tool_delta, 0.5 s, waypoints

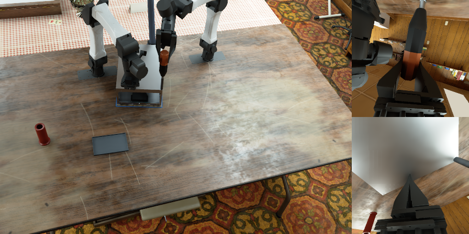R -68 1179 1126, 13 99 -4, 97 -14 -21, 0. L 42 1005 1110, -7 34 -94, 100 0 -8, 34. Camera 2071, 7 78 63, 100 -9 0

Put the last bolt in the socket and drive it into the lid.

R500500500500500500500 L503501500500500500489
